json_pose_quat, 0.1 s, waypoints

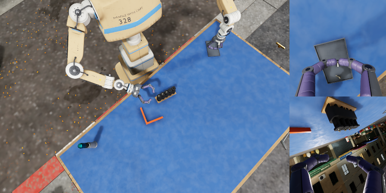R 527 -107 160, 65 69 -31, -56 71 42, 40, tips 0 -29 130, 0 28 131. L 382 522 34, 5 -5 -100, -60 -80 1, 3, tips 0 10 130, 0 -10 130. Base. Camera 773 -246 1136, -27 9 -96, 47 88 -5
{"right": {"position": [0.527, -0.107, 0.160], "rotation": [0.473, -0.143, 0.796, 0.350], "gripper": 0.040, "thumb": [0.000, -0.029, 0.130], "index": [0.000, 0.028, 0.131]}, "left": {"position": [0.382, 0.522, 0.034], "rotation": [0.014, 0.947, -0.319, 0.032], "gripper": 0.003, "thumb": [0.000, 0.010, 0.130], "index": [0.000, -0.010, 0.130]}, "base": [0.000, 0.000, 0.000]}

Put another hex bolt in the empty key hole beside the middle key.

{"right": {"rotation": [0.472, -0.145, 0.797, 0.348], "index": [0.000, 0.028, 0.130]}, "left": {"position": [0.401, 0.466, 0.065], "rotation": [0.011, 0.927, -0.374, 0.030], "gripper": 0.000, "thumb": [0.000, 0.008, 0.129], "index": [0.000, -0.006, 0.129]}}
